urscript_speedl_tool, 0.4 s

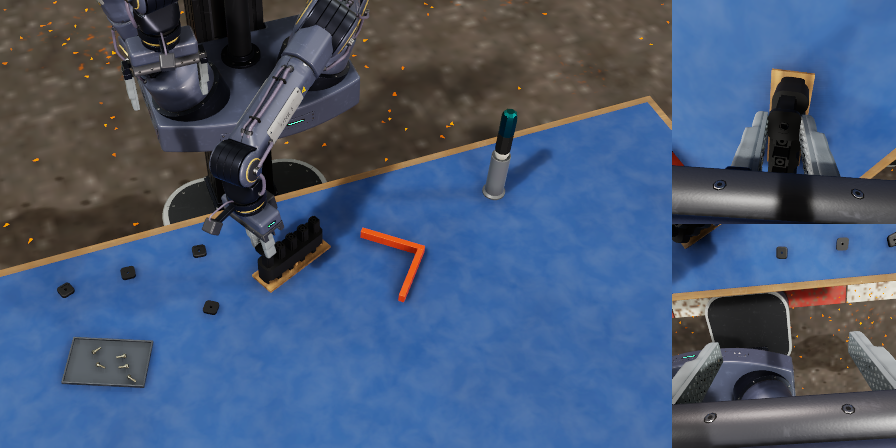R -275 1105 1203, -1 100 1, -94 -1 -35, 110. L -119 1360 1071, 16 99 0, -69 11 71, 27. Base. Camera 1469, 1 77 64, 100 -1 0

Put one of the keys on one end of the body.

speedl(in_tool([0.000, 0.000, 0.000, 0.00, 0.00, 0.00]), a=5) # right
rq_move(0) # right
speedl(in_tool([-0.001, 0.003, 0.017, 0.00, 0.00, 0.00]), a=5) # left
rq_move(255) # left
set_base([0.000, 0.000, 0.000])
